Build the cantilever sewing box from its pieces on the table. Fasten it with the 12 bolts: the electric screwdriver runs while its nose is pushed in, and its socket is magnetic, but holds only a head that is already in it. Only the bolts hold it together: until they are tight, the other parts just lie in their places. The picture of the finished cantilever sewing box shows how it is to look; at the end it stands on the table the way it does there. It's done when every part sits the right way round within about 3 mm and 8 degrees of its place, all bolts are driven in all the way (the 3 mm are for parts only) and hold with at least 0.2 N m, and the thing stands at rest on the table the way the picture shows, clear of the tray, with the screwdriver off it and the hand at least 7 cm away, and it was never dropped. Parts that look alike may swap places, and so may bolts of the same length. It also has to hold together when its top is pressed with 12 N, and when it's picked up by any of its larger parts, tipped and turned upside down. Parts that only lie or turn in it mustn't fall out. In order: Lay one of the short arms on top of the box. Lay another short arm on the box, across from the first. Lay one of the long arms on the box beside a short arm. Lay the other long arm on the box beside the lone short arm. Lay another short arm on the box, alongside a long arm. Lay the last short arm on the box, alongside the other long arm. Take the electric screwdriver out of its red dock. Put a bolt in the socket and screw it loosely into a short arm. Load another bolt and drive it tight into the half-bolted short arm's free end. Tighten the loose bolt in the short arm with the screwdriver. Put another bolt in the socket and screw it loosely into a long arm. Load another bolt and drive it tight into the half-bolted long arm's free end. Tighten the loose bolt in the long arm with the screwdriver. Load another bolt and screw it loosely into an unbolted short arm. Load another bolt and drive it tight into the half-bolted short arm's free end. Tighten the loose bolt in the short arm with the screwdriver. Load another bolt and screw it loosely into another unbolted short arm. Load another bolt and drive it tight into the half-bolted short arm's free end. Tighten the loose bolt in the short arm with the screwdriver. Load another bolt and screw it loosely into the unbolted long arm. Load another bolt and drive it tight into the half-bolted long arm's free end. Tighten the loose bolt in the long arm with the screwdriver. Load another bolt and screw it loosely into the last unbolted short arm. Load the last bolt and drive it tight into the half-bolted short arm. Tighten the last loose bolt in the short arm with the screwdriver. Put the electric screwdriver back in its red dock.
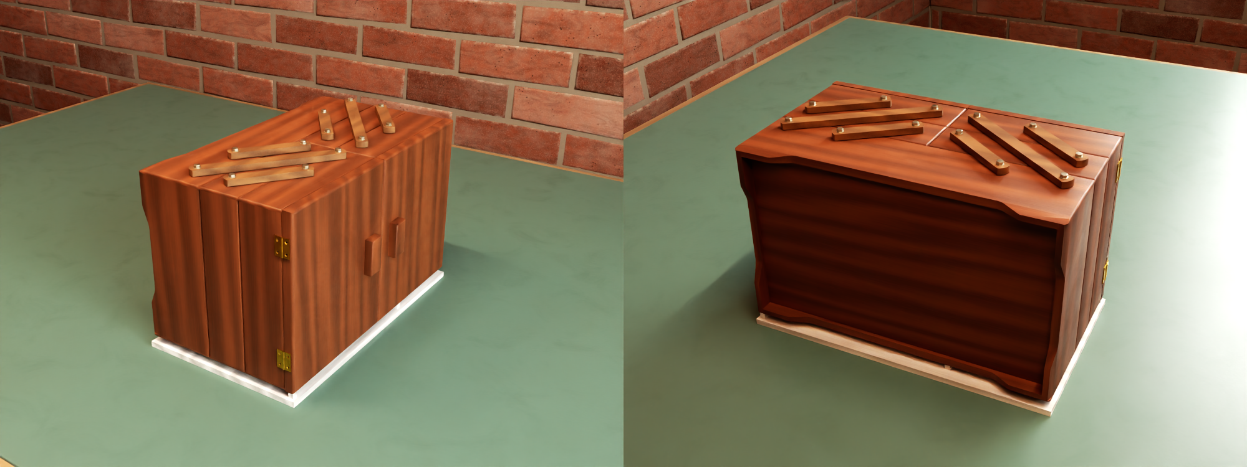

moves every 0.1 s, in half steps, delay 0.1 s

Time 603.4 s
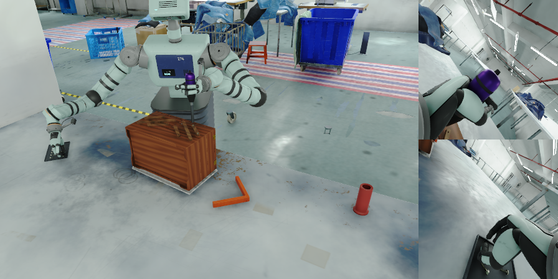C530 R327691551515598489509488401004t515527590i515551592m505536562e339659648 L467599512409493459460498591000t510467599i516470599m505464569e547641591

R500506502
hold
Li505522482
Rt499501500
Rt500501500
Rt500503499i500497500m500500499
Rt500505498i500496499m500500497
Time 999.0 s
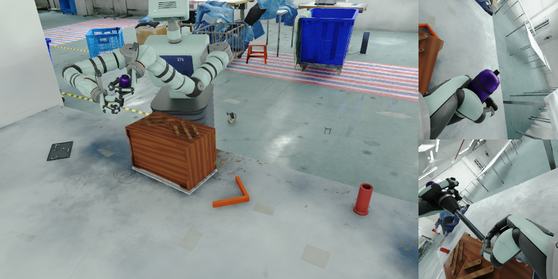C530 R413622528598514488484535408000t515534589i516545590m506538553e332614617 L414593498419506441453433558000t511463596i517473597m505463569e476624581

L494472530473496489500i504519485
L495478524479498491500
L501488514490498495500
hold
Li504520484
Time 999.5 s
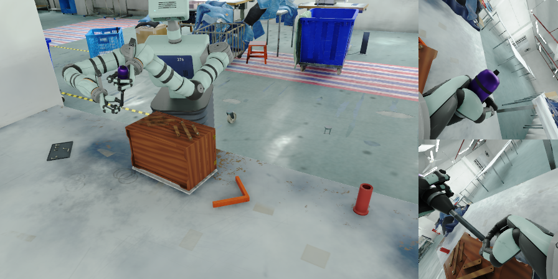C530 R413622528598514488484535408000t516534589i516545590m506538553e333614617 L412588503421501438447449567000t511463596i517473598m505463569e476627581

hold
L500494506498510504500
L497490510493530514500t515486495
L497490514487546523500e555526487
Rt501511493 L499488518485552525500
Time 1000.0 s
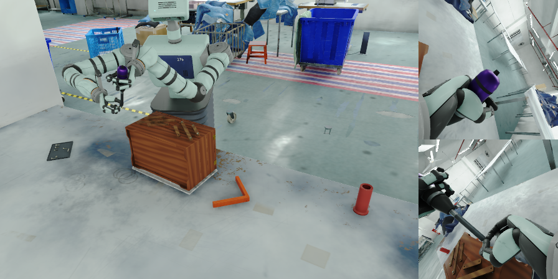C530 R413622528598514488484535408000t516534589i516545590m506538553e333614617 L410587505411490455466448579000t511463596i517473598m505463569e483630580

L501486520483554525500
L501488522483556527500e567506482
L503488520487546523500
L509492510495524512500
L506496506498508504500
